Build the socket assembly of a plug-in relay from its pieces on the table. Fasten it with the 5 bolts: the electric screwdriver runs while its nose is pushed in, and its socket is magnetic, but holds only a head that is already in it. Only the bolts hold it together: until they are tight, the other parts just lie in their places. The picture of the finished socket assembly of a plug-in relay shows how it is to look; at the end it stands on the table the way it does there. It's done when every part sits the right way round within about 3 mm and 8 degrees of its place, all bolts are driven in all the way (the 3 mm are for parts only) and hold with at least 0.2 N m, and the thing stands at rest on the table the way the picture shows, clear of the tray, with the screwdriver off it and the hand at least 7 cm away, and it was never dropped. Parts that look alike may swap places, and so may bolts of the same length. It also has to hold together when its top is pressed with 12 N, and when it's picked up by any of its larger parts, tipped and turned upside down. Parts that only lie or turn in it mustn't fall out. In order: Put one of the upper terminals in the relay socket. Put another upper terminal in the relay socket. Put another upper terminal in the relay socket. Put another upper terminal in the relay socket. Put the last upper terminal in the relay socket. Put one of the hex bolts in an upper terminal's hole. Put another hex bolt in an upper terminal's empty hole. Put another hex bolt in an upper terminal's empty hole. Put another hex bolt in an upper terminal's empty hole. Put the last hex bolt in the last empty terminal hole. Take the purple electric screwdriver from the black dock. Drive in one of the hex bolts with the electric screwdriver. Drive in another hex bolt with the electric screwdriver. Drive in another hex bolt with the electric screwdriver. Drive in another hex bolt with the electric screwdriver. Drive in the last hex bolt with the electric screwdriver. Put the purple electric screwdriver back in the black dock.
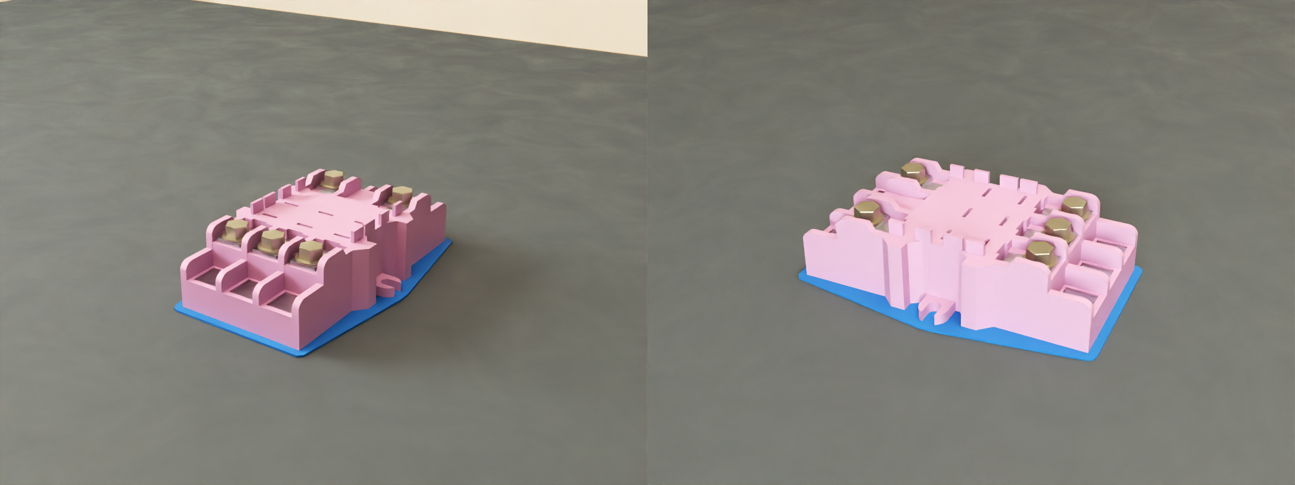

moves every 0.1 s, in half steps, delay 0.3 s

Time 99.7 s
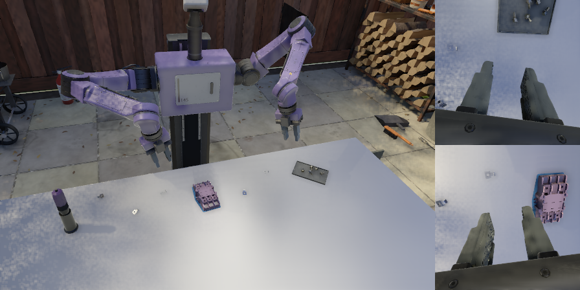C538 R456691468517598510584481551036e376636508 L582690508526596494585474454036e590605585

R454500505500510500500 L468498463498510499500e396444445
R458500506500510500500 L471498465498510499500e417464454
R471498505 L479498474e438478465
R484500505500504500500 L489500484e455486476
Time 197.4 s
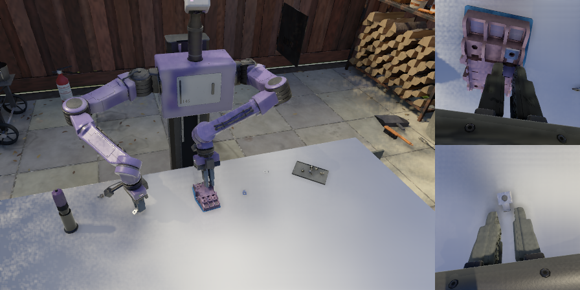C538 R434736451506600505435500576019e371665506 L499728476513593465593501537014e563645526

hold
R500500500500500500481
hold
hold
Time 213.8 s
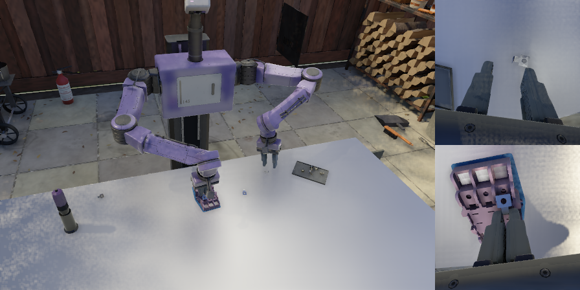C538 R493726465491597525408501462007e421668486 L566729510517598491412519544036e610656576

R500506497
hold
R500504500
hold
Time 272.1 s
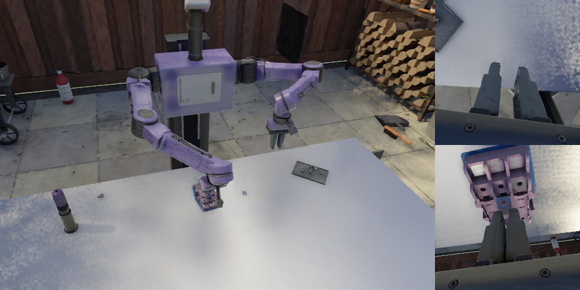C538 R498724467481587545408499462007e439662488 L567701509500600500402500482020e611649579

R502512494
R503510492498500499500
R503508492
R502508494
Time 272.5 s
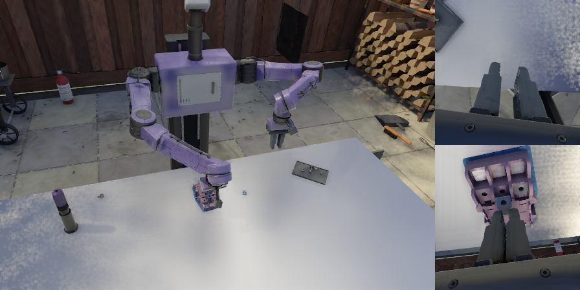C538 R498725466483588544407501463007e437663487 L567701509500600500402500482020e611649579

hold
R498506499
hold
hold
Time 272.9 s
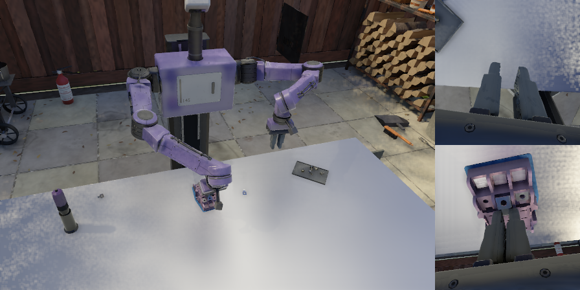C538 R498727465484589543407501463007e438664488 L567701509500600500402500482020e611649579

R500500500
hold
hold
hold
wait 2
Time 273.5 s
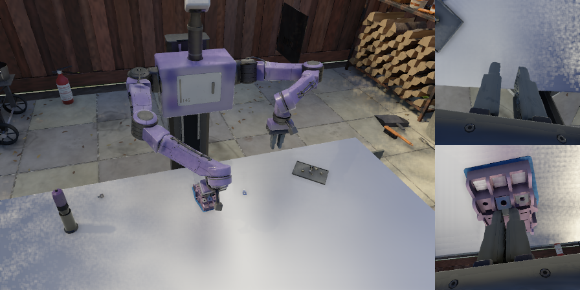C538 R498728465484589543407501463007e438664488 L567701509500600500402500482020e611649579

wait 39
R500500500500500500514
R500500500500500500507
hold
hold
hold
hold
hold
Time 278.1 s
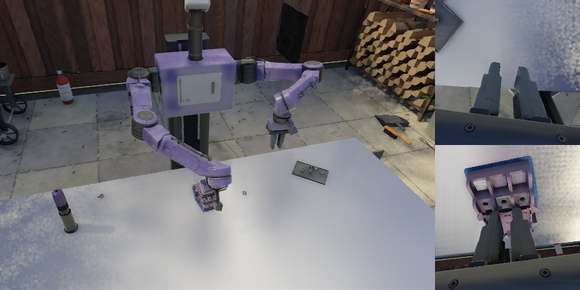C538 R498728465484589543407501463014e438664488 L567701509500600500402500482020e611649579

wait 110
R500498500
R500496500
R501490498
R501482498
R510476500497502500500
R522476507493506500500
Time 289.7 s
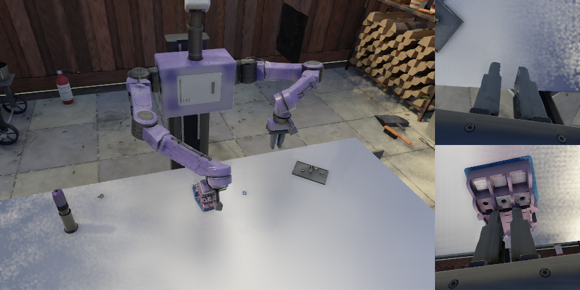C538 R498727465484589543407501463014e438664488 L567701509500600500402500482020e611649579

R545484517486510499505
R570498531477514497500
R588510543472520496500e524496505
R599518551469522494500 Le500500500
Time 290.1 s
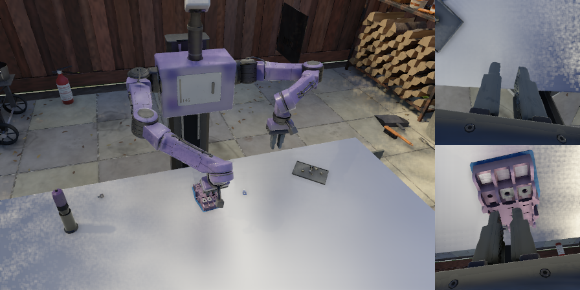C538 R500724465484590542407500464016e439662488 L567701509500600500402500482020e611649579

R605522553468524493500e536502512
R608520553466524492500 Le500490500
R602524551467524490500
R593518543472522491500e547498518
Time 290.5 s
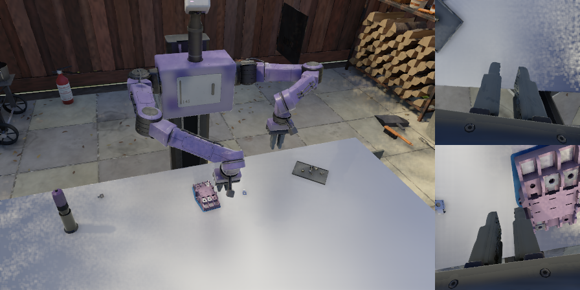C538 R514726472490595529403497475019e442661488 L567701509500600500402500482020e611650579

R572516535477518490500 Le500498500
R547510524485512493500e526504512
R527504514 Le500492500
Re508504503
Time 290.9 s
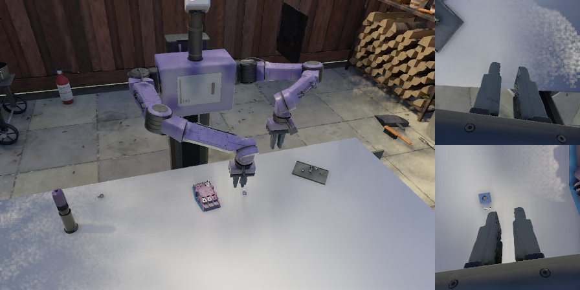C538 R531729480497599513401498488019e450659491 L567701509500600500402500482020e611649579

hold
hold
hold
hold
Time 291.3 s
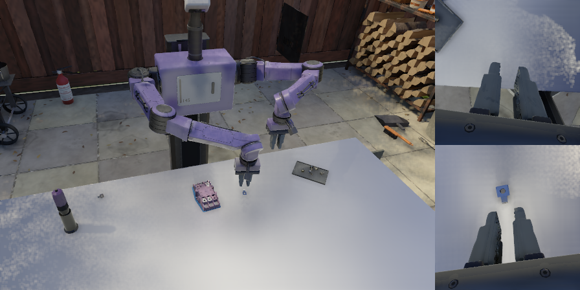C538 R535730482499600508400500492019e454660493 L566701509500600500402500482020e611649579

hold
hold
hold
hold
hold
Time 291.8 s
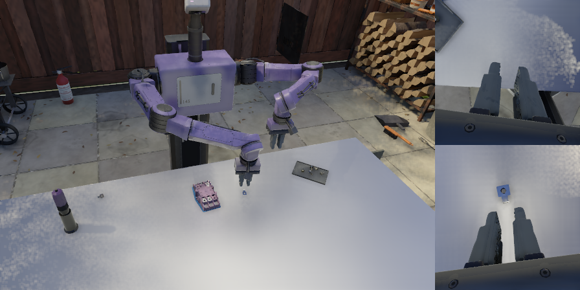C538 R536730482499600508400500492019e454660493 L567701509500600500402500482020e610650579

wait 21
R500502500
R500508500
R500518500
R498528499
R497530500
R497528500
R500520500
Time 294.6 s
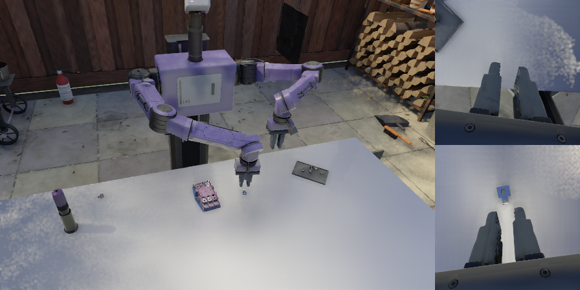C538 R536731482499600508400500492019e454660493 L567701509500600500402500482020e610650579

R500514500
hold
hold
hold
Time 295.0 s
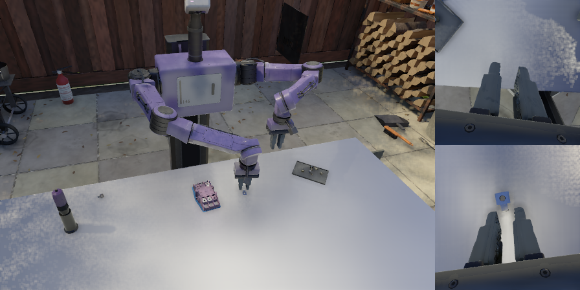C538 R535736482499600508400500492019e455662493 L567701509500600500402500482020e610650579

R500500500500500500481
hold
hold
hold
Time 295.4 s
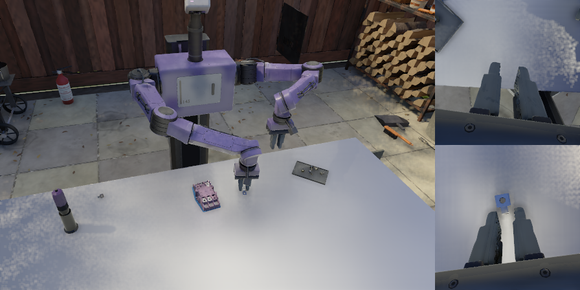C538 R535736482499600508400500492019e455663494 L567701509500600500402500482020e610650579

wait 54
R500498500
R498494499
R496486499
R490474497500498500500
R472464491502492501500
R449458481506486502500e453482479
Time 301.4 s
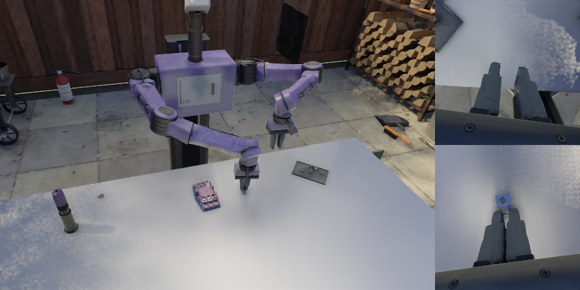C538 R535736482499600508400500492007e455663494 L567701509500600500402500482020e610650579

R422458470509480505500
R402460463512476504500
R388462459514474505500e412486473
R385462459514472505500
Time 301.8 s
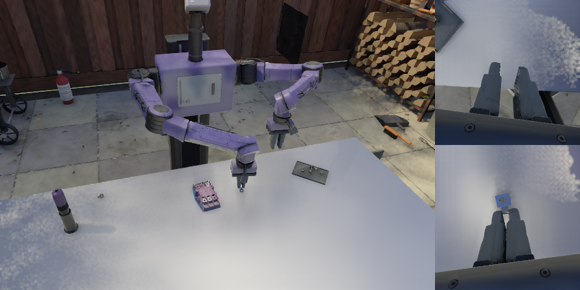C538 R531730480498600509401500487007e451660492 L567701509500600500402500482020e610650579

R394468461514474505500
R410480466511478506500
R437496474509484505500
R461510485e477514497
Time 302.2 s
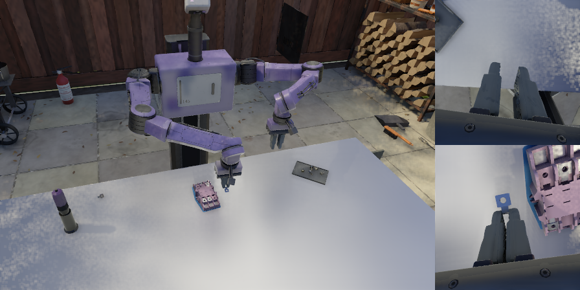C538 R513724474495599515404499473007e437657487 L567701509500600500402500482020e611650580

R482516494 Le500500500
R491514498
hold
R499504502
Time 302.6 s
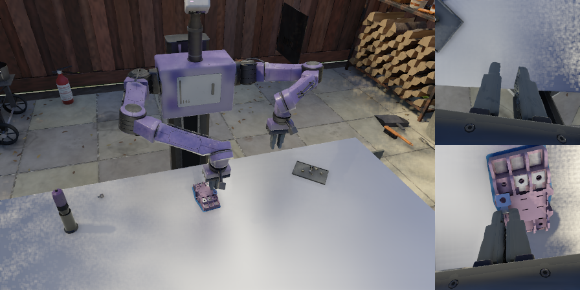C538 R503724470491598519407498465007e429656486 L567701509500600500402500482020e610650580

hold
hold
hold
R500500500
hold
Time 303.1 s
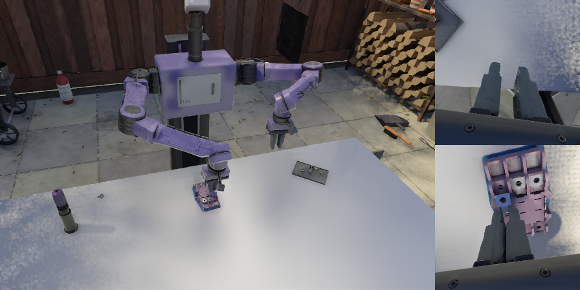C538 R502725470491598519407498464007e428657486 L567701509500600500402500482020e610650579

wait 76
R500504500
R501508498
R502512497
R504512495
R503510492
R503510492
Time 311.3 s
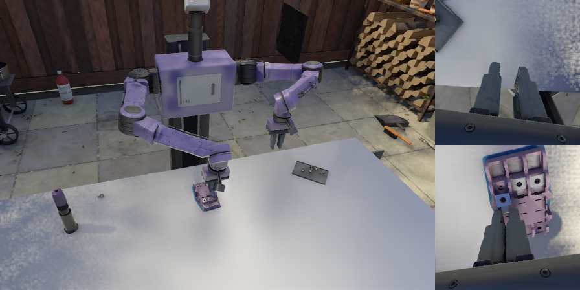C538 R502725470491598519407498464007e428658486 L567701509500600500402500482020e610650579

R503508492
R502506494
R501504496
R500504497
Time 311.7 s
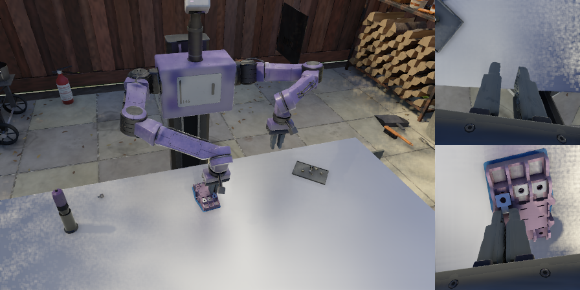C538 R503727469491598519407498464007e429659486 L567701509500600500402500482020e610650579

hold
R500502500
hold
hold
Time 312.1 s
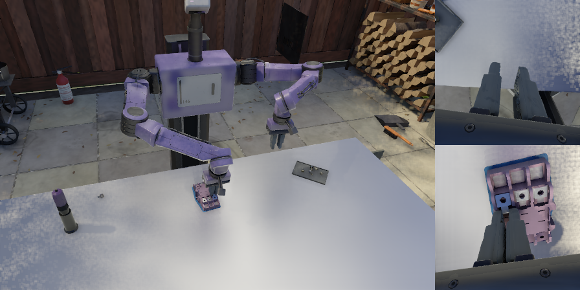C538 R503728468491598519407498464007e430659486 L567701509500600500402500482020e610650579

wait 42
R500500500500498500515
R500500500500498500507
hold
hold
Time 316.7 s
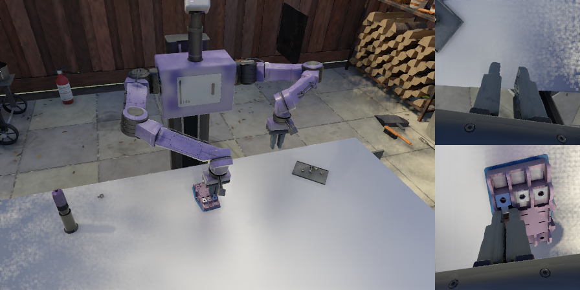C538 R503729468491598519407498464007e430660486 L567701509500600500402500482020e610650579

hold
hold
hold
hold
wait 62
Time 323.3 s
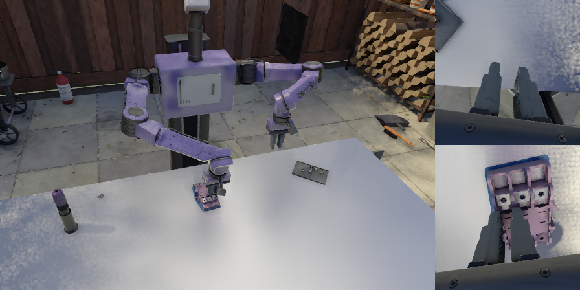C538 R503729468491598519407498464014e430660486 L567701509500600500402500482020e610650579

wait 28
R499498502
R499494502
R497484500500502500500e496498499
R496474499
R481470498497508500500
R462470496493514500522
R433480499488524499500
R406492504484534498500e386482503
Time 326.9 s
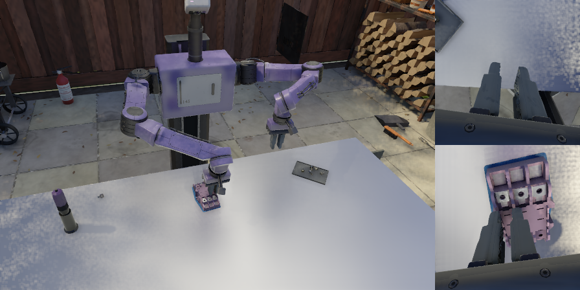C538 R503727468491598519407498464014e429659486 L567701509500600500402500482020e610650580

R387500506482542497500
R375504505482546494500
R371504504482546494500
R371506504482546494500e355500550
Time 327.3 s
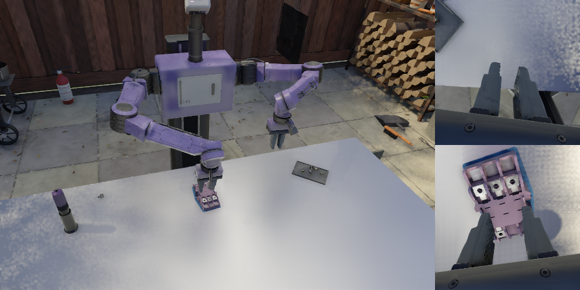C538 R494723468493599515403497475036e418655486 L567701509500600500402500482020e610650580

R369506503483546492500
R368506502483548492500
R366508500483548489500
R368510502484548488500
